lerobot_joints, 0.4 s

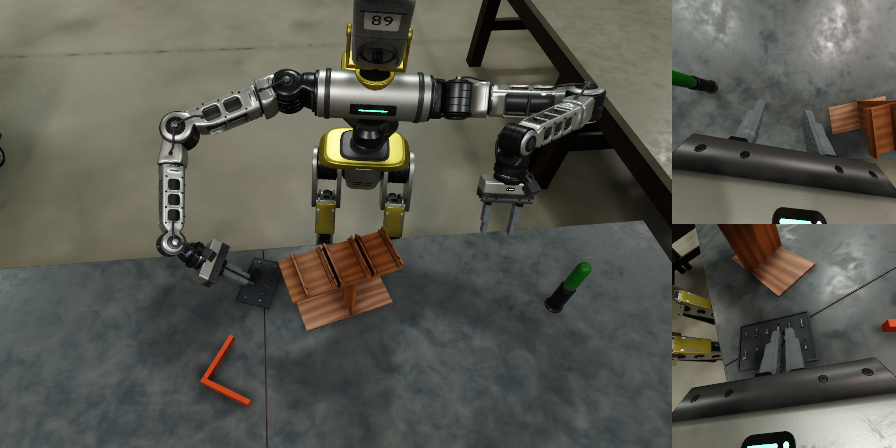R joints 68 68 -98 73 -29 64 -103, 432 -318 828, 7 80 -60, 98 -15 -10, 6. L joints 134 74 -116 127 -91 81 52, 407 290 1063, 42 0 -91, 0 -100 0, 50. Torso joints 397. Base. Camera 1067 -77 1880, -62 0 -78, -4 100 3
{"right_j1.pos": 67.7, "right_j2.pos": 68.0, "right_j3.pos": -98.4, "right_j4.pos": 73.5, "right_j5.pos": -29.1, "right_j6.pos": 64.4, "right_j7.pos": -103.1, "right_grip.pos": 5, "left_j1.pos": 133.8, "left_j2.pos": 73.9, "left_j3.pos": -115.7, "left_j4.pos": 127.3, "left_j5.pos": -90.5, "left_j6.pos": 80.9, "left_j7.pos": 52.1, "left_grip.pos": 45, "t1.pos": 396.6, "forward.pos": 0.0, "left.pos": 0.0, "turn_left.pos": 0.0}

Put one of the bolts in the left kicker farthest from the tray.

{"right_j1.pos": 84.7, "right_j2.pos": 73.9, "right_j3.pos": -100.6, "right_j4.pos": 83.0, "right_j5.pos": -37.7, "right_j6.pos": 71.4, "right_j7.pos": -63.5, "right_grip.pos": 0, "left_j1.pos": 133.7, "left_j2.pos": 74.0, "left_j3.pos": -115.8, "left_j4.pos": 127.4, "left_j5.pos": -90.8, "left_j6.pos": 80.7, "left_j7.pos": 52.3, "left_grip.pos": 45, "t1.pos": 398.4, "forward.pos": -0.1, "left.pos": -0.1, "turn_left.pos": 0.0}
